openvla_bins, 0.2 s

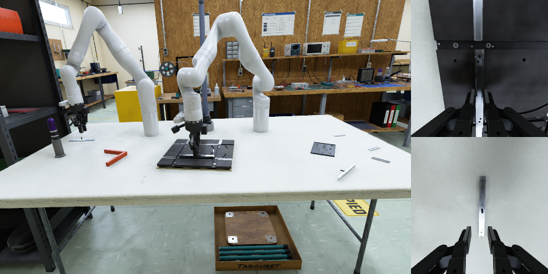R -707 -52 1305, 6 94 33, 2 -34 94, 30. L -41 59 974, 5 92 39, 16 -39 91, 13. Camera 430, -4 -94 -33

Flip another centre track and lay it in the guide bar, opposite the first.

121 135 135 127 128 129 90 128 128 128 128 128 128 24
